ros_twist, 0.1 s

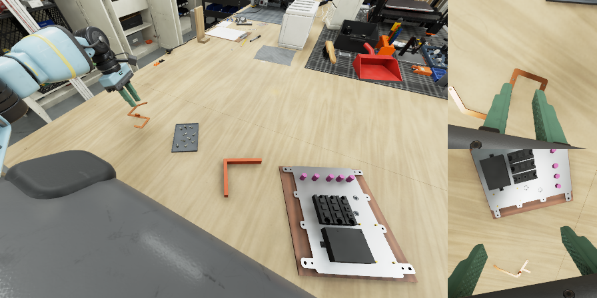R 490 -261 341, 0 0 -100, 91 42 0, 91. L 518 603 97, 6 -24 -97, -93 -36 3, 26. Base. Head 28 52. Camera 196 35 497, 54 29 -79, 47 -88 0

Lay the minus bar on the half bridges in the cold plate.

right_twist: {linear: {x: 0.000, y: 0.000, z: 0.000}, angular: {x: 0.00, y: 0.00, z: 0.00}}
right_gripper: {position: 0.091}
left_twist: {linear: {x: 0.007, y: 0.129, z: -0.089}, angular: {x: -0.07, y: -0.09, z: -0.38}}
left_gripper: {position: 0.025}
cmd_vel: {linear: {x: 0.000, y: 0.000}, angular: {z: 0.00}}
head: {pan: 0.00, tilt: 0.00}
